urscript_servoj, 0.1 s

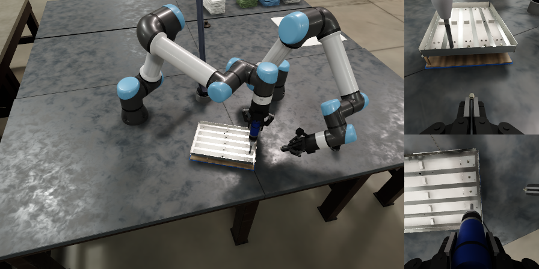R joints 39 25 77 103 91 -111, 494 103 228, 1 -1 -100, 50 86 -1, 38. L joints -15 26 106 89 55 31, 534 268 72, -39 -70 -60, -87 49 -1, 2. Camera 1227 -321 1076, -65 16 -74, 24 97 0
servoj([0.6860, 0.4401, 1.3382, 1.7918, 1.5874, -1.9293]) # right
rq_move(142) # right
servoj([-0.2659, 0.4549, 1.8464, 1.5459, 0.9679, 0.5376]) # left
rq_move(250) # left

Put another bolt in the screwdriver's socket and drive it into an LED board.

servoj([0.6839, 0.4381, 1.3389, 1.7919, 1.5819, -1.9309]) # right
rq_move(254) # right
rq_move(255) # left
